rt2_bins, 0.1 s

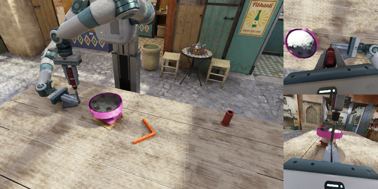R 540 -35 84, -1 100 -10, 100 1 -1, 3. L 540 -24 224, 0 -1 -100, 26 -97 1, 30. Base. Camera 1125 577 698, -76 -26 -59, -33 94 2

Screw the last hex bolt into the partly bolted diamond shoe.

0 128 128 128 128 128 128 244 128 128 126 128 128 110 216 128 128 128
